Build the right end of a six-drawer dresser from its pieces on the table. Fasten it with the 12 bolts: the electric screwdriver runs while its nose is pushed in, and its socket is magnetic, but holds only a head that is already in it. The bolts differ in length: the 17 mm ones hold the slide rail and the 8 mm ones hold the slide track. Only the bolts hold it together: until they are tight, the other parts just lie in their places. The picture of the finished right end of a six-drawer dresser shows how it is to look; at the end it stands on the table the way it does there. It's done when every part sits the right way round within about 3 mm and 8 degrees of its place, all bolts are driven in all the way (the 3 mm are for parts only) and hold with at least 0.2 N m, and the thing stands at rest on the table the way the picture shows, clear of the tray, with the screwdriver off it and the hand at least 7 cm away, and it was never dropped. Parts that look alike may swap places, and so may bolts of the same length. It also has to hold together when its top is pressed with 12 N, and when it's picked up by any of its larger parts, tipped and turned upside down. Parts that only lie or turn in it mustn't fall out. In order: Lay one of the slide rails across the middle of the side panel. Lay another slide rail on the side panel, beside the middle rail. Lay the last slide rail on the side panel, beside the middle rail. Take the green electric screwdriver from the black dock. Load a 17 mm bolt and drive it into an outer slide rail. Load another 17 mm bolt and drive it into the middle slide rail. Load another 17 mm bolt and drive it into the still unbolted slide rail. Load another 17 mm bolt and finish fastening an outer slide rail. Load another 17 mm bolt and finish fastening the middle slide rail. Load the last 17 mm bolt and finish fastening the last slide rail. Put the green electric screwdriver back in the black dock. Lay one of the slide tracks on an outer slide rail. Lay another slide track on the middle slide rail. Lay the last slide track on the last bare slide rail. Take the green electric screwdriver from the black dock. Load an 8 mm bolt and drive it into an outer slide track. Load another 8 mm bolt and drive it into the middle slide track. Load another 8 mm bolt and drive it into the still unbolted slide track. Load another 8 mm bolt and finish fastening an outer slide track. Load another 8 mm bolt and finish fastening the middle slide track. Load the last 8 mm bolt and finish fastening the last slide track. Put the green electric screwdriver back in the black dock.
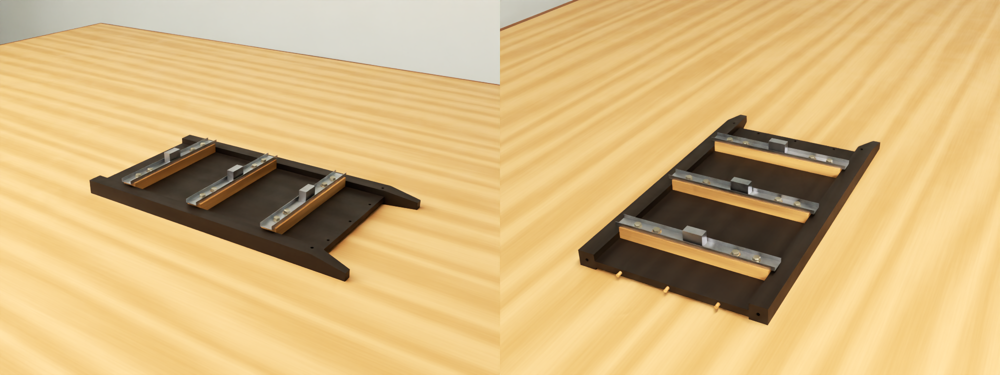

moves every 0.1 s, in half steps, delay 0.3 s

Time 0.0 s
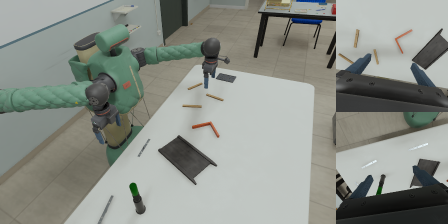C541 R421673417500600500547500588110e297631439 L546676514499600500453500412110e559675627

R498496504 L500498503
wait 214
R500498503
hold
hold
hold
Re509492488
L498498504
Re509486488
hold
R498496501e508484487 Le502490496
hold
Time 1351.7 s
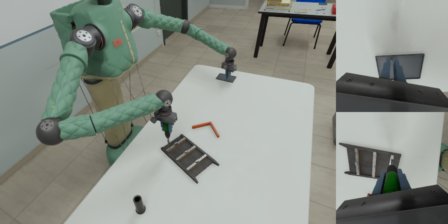C541 R482711454501600501412500547031e364652406 L603746631500600500432500573011e521666724

hold
hold
hold
hold
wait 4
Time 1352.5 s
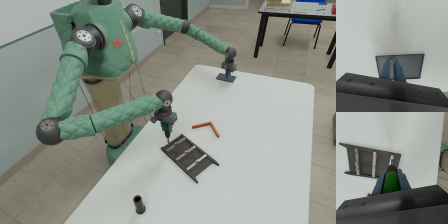C541 R482711454501600501412500547031e364652406 L603746630500600500432500573011e521666724

hold
hold
hold
hold
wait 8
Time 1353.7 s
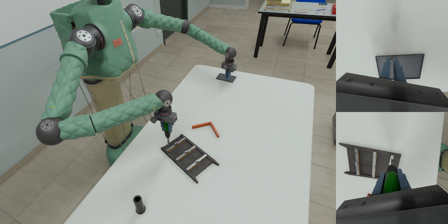C541 R482711454501600501412500547031e364652406 L603746630500600500432500573011e521666724

hold
hold
hold
hold
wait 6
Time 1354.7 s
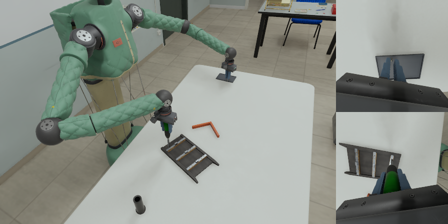C541 R482711454501600501412500547031e364652406 L603746630500600500432500573011e521666724

hold
hold
hold
hold
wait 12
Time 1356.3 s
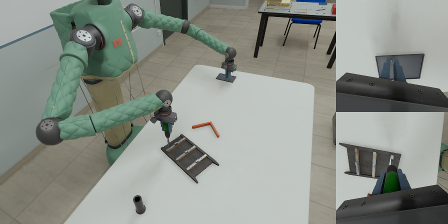C541 R482711454501600501412500547031e364652406 L603746630500600500432500573011e521666724

hold
hold
hold
hold
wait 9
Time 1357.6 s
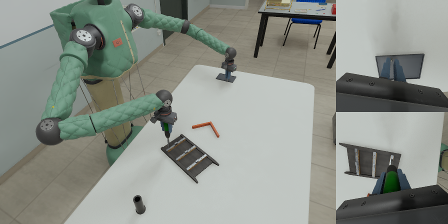C541 R482711454501600501412500547031e364652406 L603746630500600500432500573011e521666724

hold
hold
hold
hold
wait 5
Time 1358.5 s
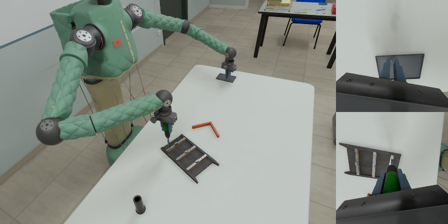C541 R482711454501600501412500547031e364652406 L603746630500600500432500573011e521666724

hold
hold
hold
hold
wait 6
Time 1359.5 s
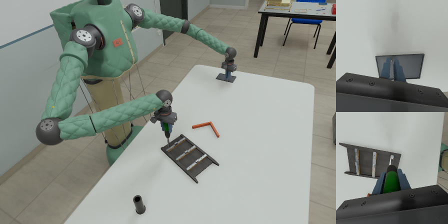C541 R482711454501600501412500547031e364652406 L603746630500600500432500573011e521666724

hold
hold
hold
hold
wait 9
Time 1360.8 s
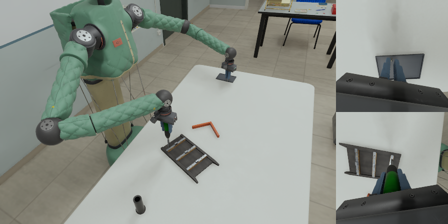C541 R482711454501600501412500547031e364652406 L603746630500600500432500573011e521666724

hold
hold
hold
hold
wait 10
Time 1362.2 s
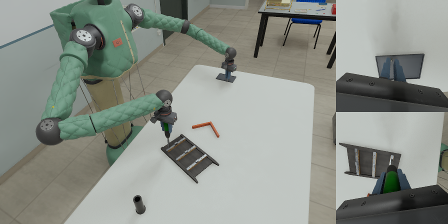C541 R482711454501600501412500547031e364652406 L603746630500600500432500573011e521666724

hold
hold
hold
hold
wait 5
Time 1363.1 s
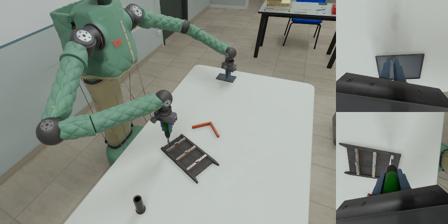C541 R482711454501600501412500547031e364652406 L603746630500600500432500573011e521666724

hold
hold
hold
hold
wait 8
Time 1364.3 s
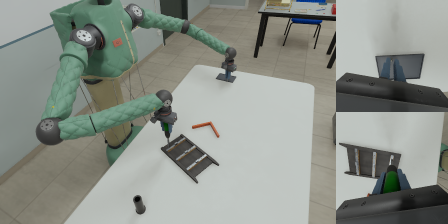C541 R482711454501600501412500547031e364652406 L603746630500600500432500573011e521666724

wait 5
R497498500
R496502498
R496504498
R498504497
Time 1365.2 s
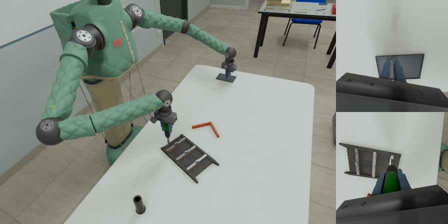C541 R482711454501600501412500547031e364652406 L603746630500600500432500573011e521666724

R499504498
R497504500
R497502502
R498502501
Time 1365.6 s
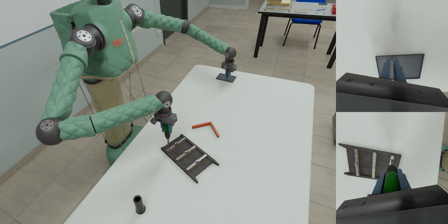C541 R482713454501600501412500547031e364652407 L603746630500600500432500573011e521666724

R498504501
R497504500
R497496500
hold
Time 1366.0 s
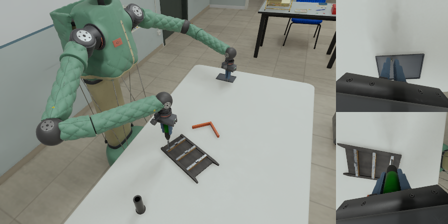C541 R482714454501600500412500547031e364652407 L603746630500600500432500573011e521666724

hold
hold
hold
hold
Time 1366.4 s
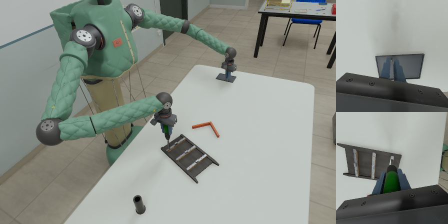C541 R482714454501600501412500547031e364652407 L603746630500600500432500573011e521666724

hold
hold
hold
hold
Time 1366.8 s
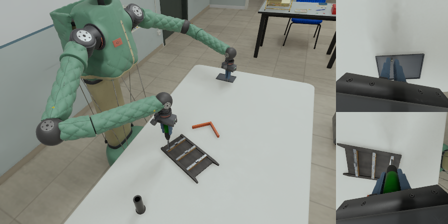C541 R482714454501600501412500547031e364652407 L603746630500600500432500573011e521666724

hold
hold
hold
hold
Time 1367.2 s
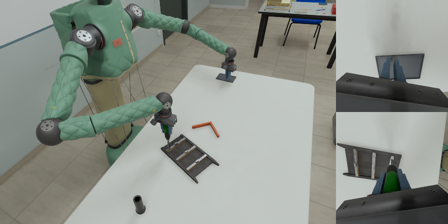C541 R482714454501600501412500547031e364652407 L603746630500600500432500573011e521666724

hold
hold
hold
hold
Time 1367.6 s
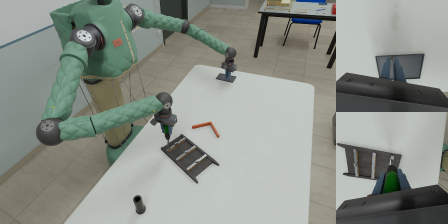C541 R482714454501600501412500547031e364652407 L603746630500600500432500573011e521666724

hold
hold
hold
hold
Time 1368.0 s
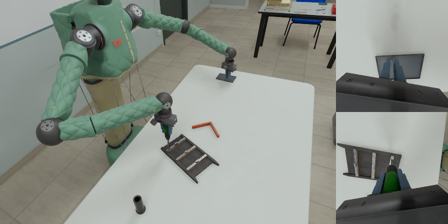C541 R482714454501600501412500547031e364652407 L603746630500600500432500573011e521666724

hold
hold
hold
hold
